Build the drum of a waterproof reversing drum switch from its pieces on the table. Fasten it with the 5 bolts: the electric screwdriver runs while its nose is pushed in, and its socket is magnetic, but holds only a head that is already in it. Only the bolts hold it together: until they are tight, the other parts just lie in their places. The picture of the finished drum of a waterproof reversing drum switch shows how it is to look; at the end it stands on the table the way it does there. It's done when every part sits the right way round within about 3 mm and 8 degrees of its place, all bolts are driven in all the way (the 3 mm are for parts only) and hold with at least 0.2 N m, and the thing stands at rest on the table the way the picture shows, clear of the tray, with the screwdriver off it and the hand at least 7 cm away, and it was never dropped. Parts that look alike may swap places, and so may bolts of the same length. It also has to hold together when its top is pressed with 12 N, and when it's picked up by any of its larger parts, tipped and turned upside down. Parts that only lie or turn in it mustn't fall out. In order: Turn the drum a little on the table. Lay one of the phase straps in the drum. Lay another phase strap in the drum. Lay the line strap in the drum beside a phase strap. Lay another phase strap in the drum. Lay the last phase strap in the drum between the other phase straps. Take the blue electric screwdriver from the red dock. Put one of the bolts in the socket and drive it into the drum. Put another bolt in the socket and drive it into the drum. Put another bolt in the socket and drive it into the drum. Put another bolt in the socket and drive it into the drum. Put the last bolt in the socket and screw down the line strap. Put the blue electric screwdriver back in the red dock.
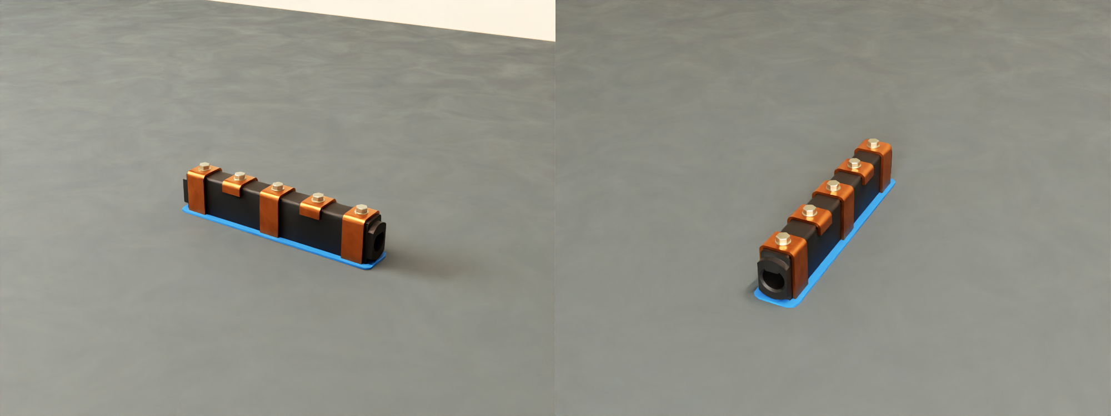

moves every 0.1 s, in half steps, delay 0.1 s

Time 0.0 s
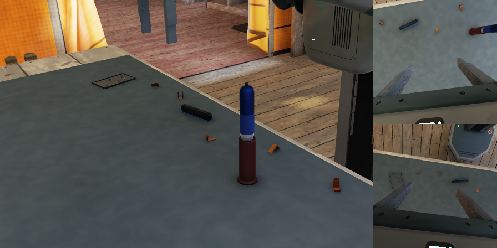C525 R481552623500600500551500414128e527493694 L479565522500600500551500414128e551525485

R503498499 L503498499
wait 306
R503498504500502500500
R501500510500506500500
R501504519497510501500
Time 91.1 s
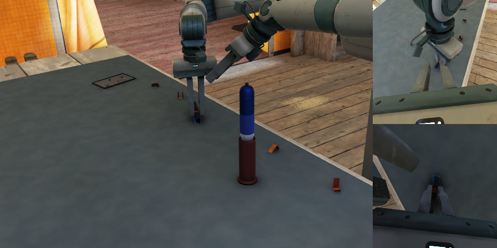C525 R499638567499600500400499490016e509574651 L511604553439571535549500587026e601547461

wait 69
R502504501500500500510
L506496494
L510492485
L522484469
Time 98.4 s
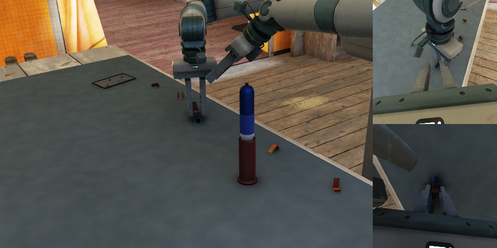C525 R499639567499600500400499490026e509574652 L511604552439571535549500587026e602547460

R503496499 L531478451e543484464
R503488499 L539472433
R503476499 L547468419
R503460499499498502500 L553462408
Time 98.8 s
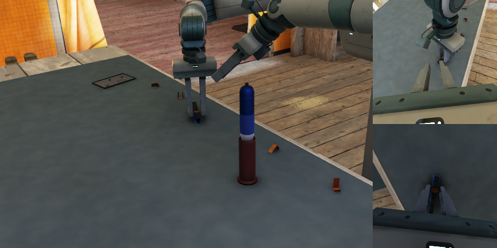C525 R499638567499600500400499490026e509574652 L516601544438571535549500587026e608544456

R503446499498492504500 L559458405e599476440
R514442492496480507500e496474498 L564458400
R528446481493464512500 L565460399
R551454466491446520500 L564460396
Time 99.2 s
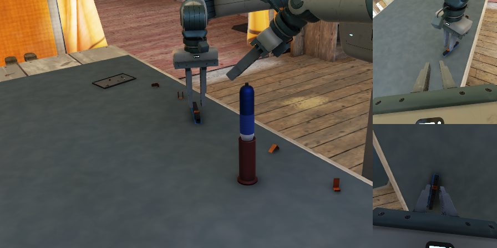C525 R500630567497600498401496484026e509571652 L525594528438571535549500587026e624541445

R570464452490432526496 L562464395
R586474440492424532500 L557464401
R593480435494420536500 L552466410
R597490432497418539500 L545468427
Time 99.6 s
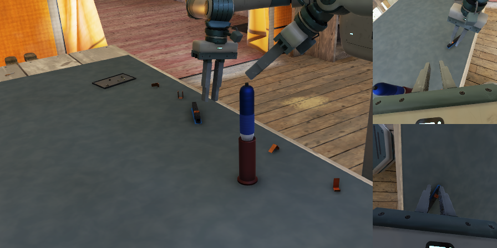C525 R511624559483598489417480449022e508568650 L535588511438571535549500587026e643539437

R595496431498418540500 L535474444e558500486
R594502428502420542500 L524484465
R595504427505422546500e503490399 L511492483
R592508427508424548500
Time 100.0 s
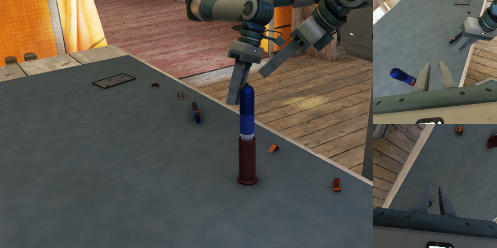C525 R527624547468592477456464418022e508567638 L541584501438571535549500587026e655540434

R590510426512426550500
R586516426515428552500
R585518424518430555500
R581520423518434558500
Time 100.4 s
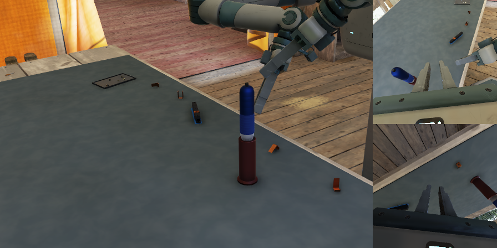C525 R542626534454582466507465407022e510565617 L541584501439571535549500587026e656539434

R579524422521436557500e561460339
R563526427520444554500e567446352
R545530435520454547500 Le497504501
R522528451516466538500
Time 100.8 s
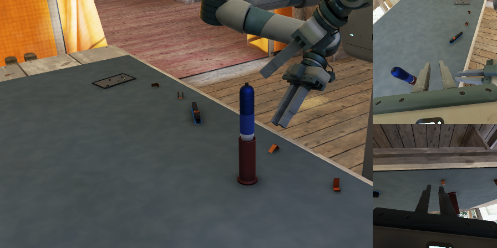C525 R554631521443569456549485414022e520560591 L541584501439571535549500587026e656540434

R508522468512476527500
R500516484507486515500
R497508494505492507500
hold
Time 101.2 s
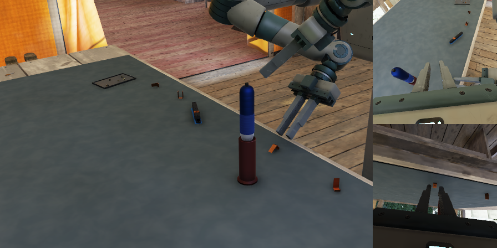C525 R555634515439563452561500421022e527556579 L541584501439571535549500587026e655539434

hold
hold
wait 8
R496502498
R490508492
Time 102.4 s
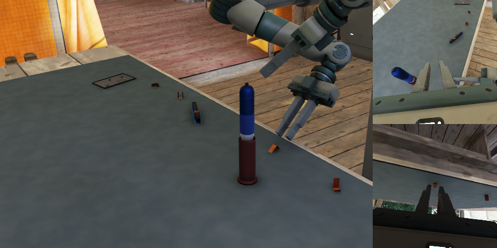C525 R555635515439563452562500421022e527556579 L541584501439571535549500587026e656539434

R482514488
R476516485
R478516486
R483514489
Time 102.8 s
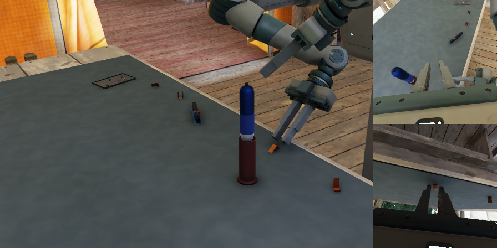C525 R552637512439563452562500421022e527557580 L541584501439571535549500587026e656539434

R489510494
R496506500
R499506502
R502506501
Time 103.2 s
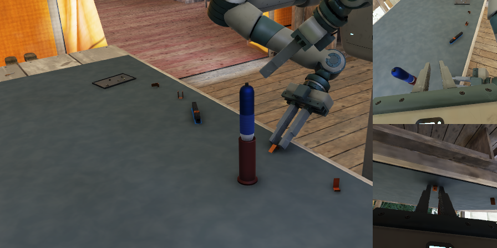C525 R550639511439563452562500421022e526558580 L541584501439571535549500587026e656539434

R502506501
R502502501
hold
hold
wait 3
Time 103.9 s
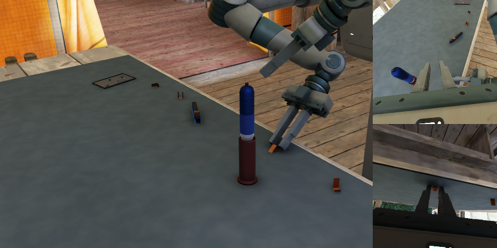C525 R550640511439563452562500421022e526559580 L541584501439571535549500587026e656539434

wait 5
R500500500
R500496500
R498496499
R498498499
R499500502
R501502503
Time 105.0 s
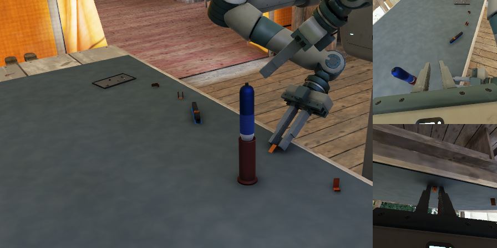C525 R550640510439563452562500421022e526559580 L541584501439571535549500587026e656539434

R501502503
hold
L501498503
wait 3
R501502503500502500500
hold
hold
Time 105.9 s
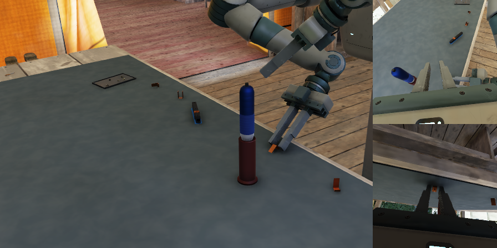C525 R550640510438563452561500421022e527559580 L541584501439571535549500587026e656539434

hold
hold
R501502503500500500493
hold
hold
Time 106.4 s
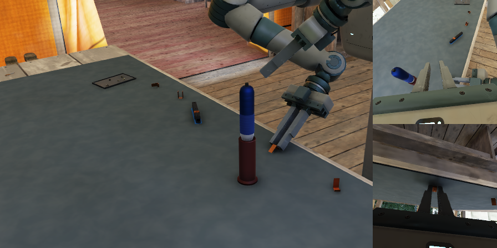C525 R550640510438563452561500421016e527559580 L541584501439571535549500587026e656539434

R501502503501500498496
hold
hold
hold
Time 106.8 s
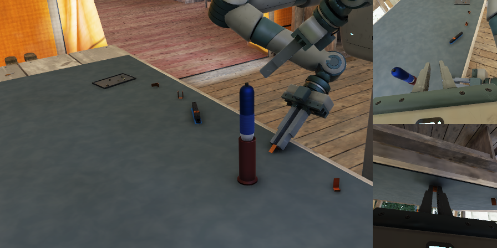C525 R550640510438563452561500421012e527559580 L541584501439571535549500587026e656539434

R501502503500500500497
hold
R501502503500500500497
hold
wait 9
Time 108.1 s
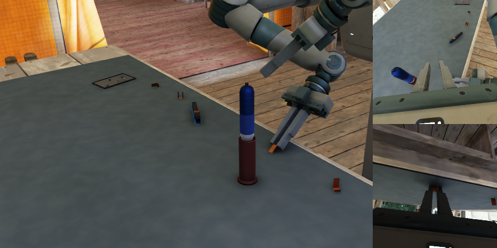C525 R550640511438562452561500421012e527559580 L541584501439571535549500587026e656539434

hold
R499492502
R499478502
R498460504499500497500
R496446507501500494500
R487442520502504488500
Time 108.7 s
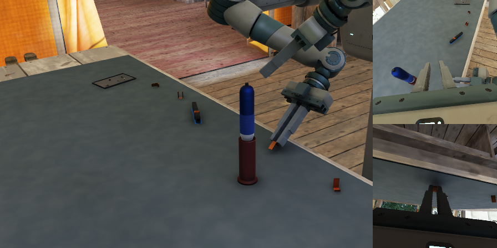C525 R550635511439564453561500421012e526555581 L541584501439571535549500587026e656539434

R473442537503508481500
R456446560505512475500
R442450580507514470500
R433458593509516466500
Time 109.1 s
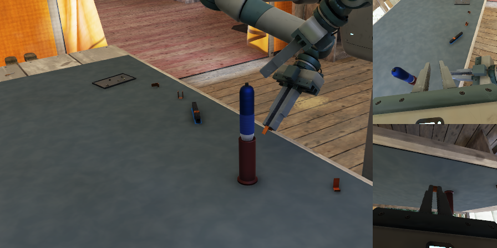C525 R545627517444571457557495418012e521548590 L541584501439571535549500587026e656539434

R429466600510516465500
R428476602510518465500
R425482603510518465500
R425486603512520466500
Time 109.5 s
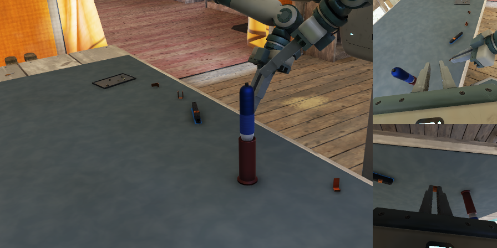C525 R531622535458585468546489412012e511541622 L541584501439571535549500587026e656539434

R425488603512520466500
R427492604513520468500
R427496604513520468500e502498617
R426502606515522469500
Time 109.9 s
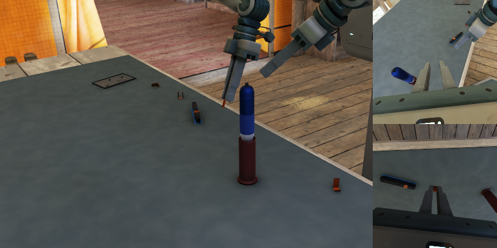C525 R519620550470593477535488407012e509540640 L541584501439571535549500587026e656539434

R424504605517522468500
R427510604516522470500
R429514600518522471500
R440524588516520475500
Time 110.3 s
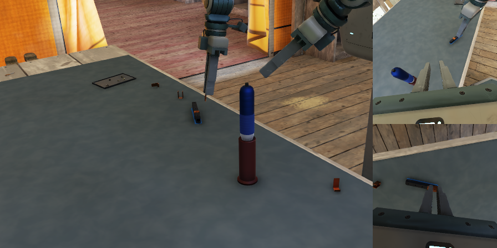C525 R507622568486598489521492403012e510541657 L541584501439571535549500587026e656539434

R449530572516516479500e502516522
R466534550513512484500
R481530531510510490500
R492522514506506494500
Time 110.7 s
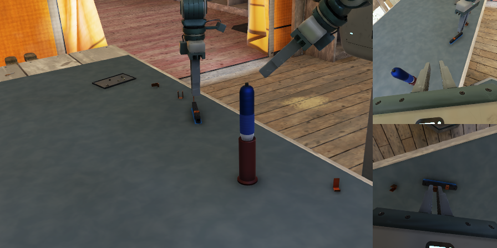C525 R498627580498600499511499401012e511544663 L541584501439571535549500587026e656539434

hold
hold
hold
hold
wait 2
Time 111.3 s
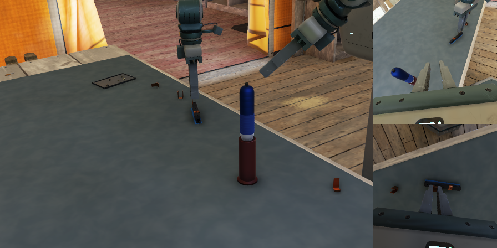C525 R497629580499600500509500400012e511545663 L541584501439571535549500587026e656539434

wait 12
R502500501
R500504500
R500508500
R500510500
R501512498
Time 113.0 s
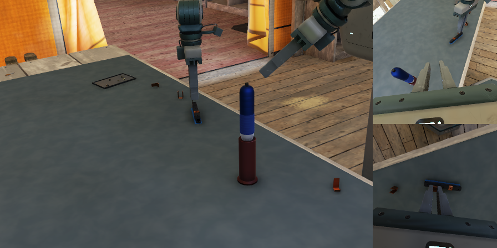C525 R497630580499600500509500400012e510545663 L541584501439571535549500587026e656539434

R503512499
R503512499
R504512502
R504512502
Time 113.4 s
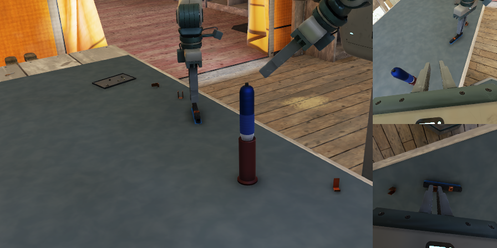C525 R497632580499600500509500400012e510547662 L541584501439571535549500587026e656539434

R504512502
R504510502
R504510502
R504508502
